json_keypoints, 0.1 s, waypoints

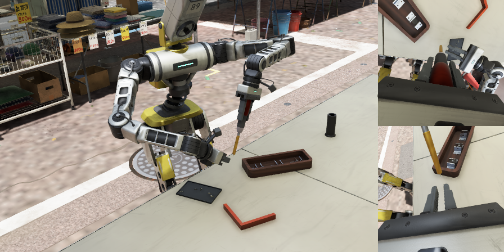R 482 -51 105, -19 78 -60, 98 22 -3, 14. L 461 50 243, 12 -38 -92, 35 -85 39, 34. Base. Camera 1668 -807 930, -80 41 -43, 48 87 -6
{"right": {"points": [504.6, -144.1, 176.8, 465.2, -54.7, 105.0, 498.2, -47.4, 104.0]}, "left": {"points": [446.7, 95.0, 353.3, 470.1, 26.7, 253.7, 451.1, 73.0, 232.4]}, "base": [0.0, 0.0, 0.000]}

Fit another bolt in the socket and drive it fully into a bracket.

{"right": {"points": [490.5, -180.8, 193.2, 459.7, -110.6, 99.6, 489.8, -112.5, 93.3]}, "left": {"points": [472.3, 127.3, 355.9, 488.9, 81.7, 244.0, 472.7, 122.0, 234.0]}, "base": [0.0, 0.1, 0.000]}
